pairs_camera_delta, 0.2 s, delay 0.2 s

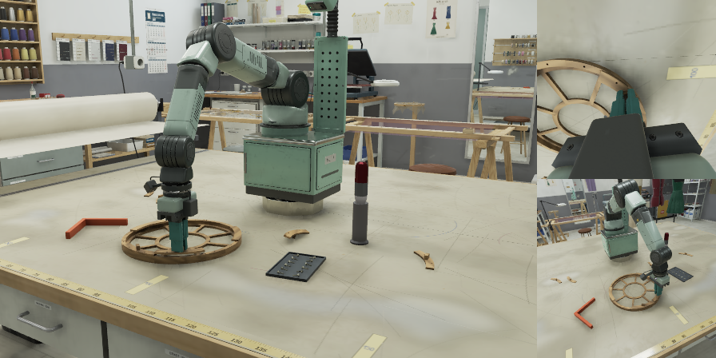R -210 156 1258, 1 98 21, -41 20 -89, 7. Camera 465, 0 -98 -22

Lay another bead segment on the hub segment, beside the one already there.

position x=-1 y=+4 z=+3 rotation rx=-0.1 ry=+0.0 rz=+0.0 grip=-7
